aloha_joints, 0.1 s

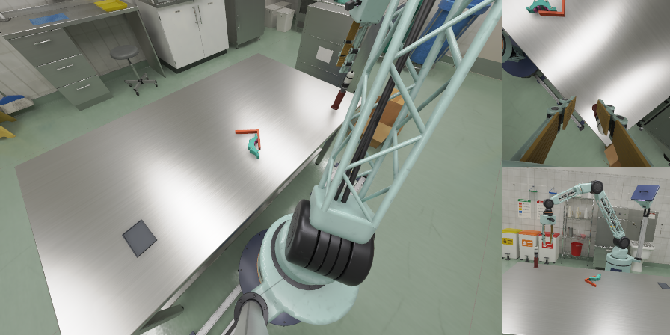R joints 50 31 87 1 63 73, 551 -621 287, 0 1 -100, 84 -54 0, 56. Torso joints 8. Base. Head -30 56. Camera 41 174 666, 48 -28 -83, -50 -86 0
[0.873, 0.549, 1.512, 0.013, 1.092, 1.269, 0.32, 0.008, 0.000, 0.000, 0.000, -0.527, 0.978]

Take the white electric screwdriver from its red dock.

[0.904, 0.597, 1.391, 0.000, 1.156, 1.253, 0.32, 0.008, 0.000, 0.000, 0.000, -0.526, 0.978]
